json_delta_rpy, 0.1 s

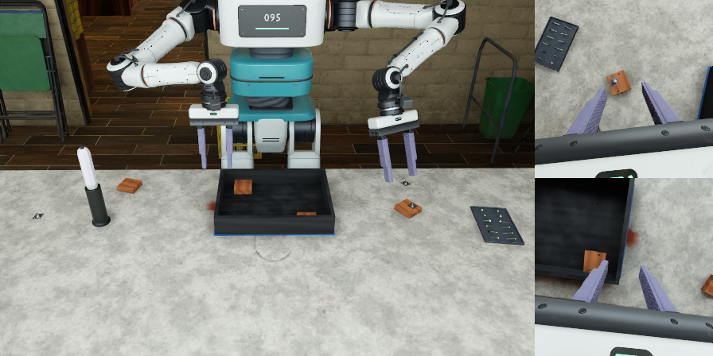R 449 -160 105, 15 0 -99, 0 -100 0, 59. L 510 345 103, 41 18 -89, 38 -92 -1, 67. Base. Camera 1538 -31 781, -83 1 -56, 1 100 0

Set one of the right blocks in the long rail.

{"right": {"position": {"x": 1.3, "y": -20.9, "z": 7.2}, "rotation": {"roll": 0.0, "pitch": -2.4, "yaw": 0.0}}, "left": {"position": {"x": 8.8, "y": 8.6, "z": -7.9}, "rotation": {"roll": 0.2, "pitch": -0.9, "yaw": 4.2}}}
